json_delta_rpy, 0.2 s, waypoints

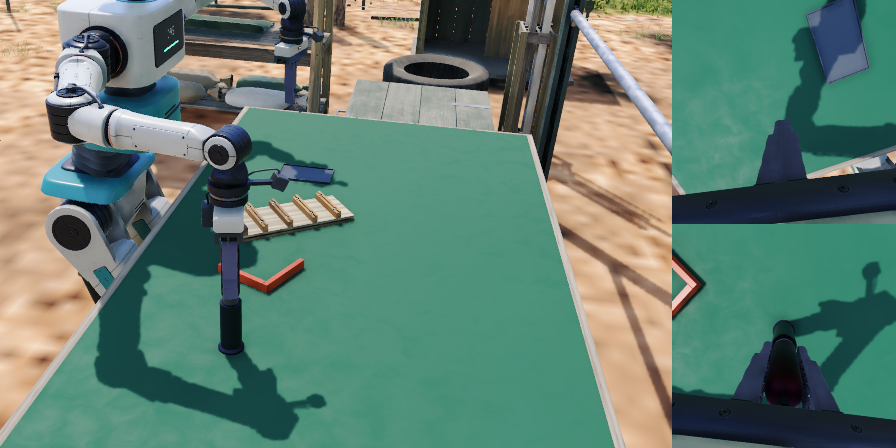R 449 -612 896, 1 0 -100, 23 -97 0, 33. L 379 330 923, 0 0 -100, -23 -97 0, 0. Base. Camera 729 -1654 1598, -9 88 -47, 99 13 6

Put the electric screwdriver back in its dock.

{"right": {"position": {"x": -1.3, "y": 0.1, "z": 0.0}, "rotation": {"roll": -0.1, "pitch": 0.1, "yaw": 0.6}, "grip": 0.44}, "left": {"position": {"x": -0.1, "y": -0.3, "z": 0.3}, "rotation": {"roll": -0.1, "pitch": -0.2, "yaw": -0.1}}, "base": {"forward": 0.1, "left": 0.0, "turn_left": -0.1}}
